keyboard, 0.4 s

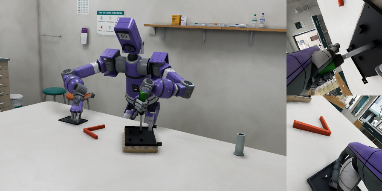R -363 567 1605, 0 99 -11, -2 -11 -99, 0, tips 18 40 104, 19 54 106, 7 44 63, -10 43 56. L 38 409 1373, 49 36 -80, 87 -8 49, 0, tips 64 -96 79, 21 -31 72, 5 -28 61, -11 -26 57. Base. Camera 1324, 1 23 97, 100 -4 0

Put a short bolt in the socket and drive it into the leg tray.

-
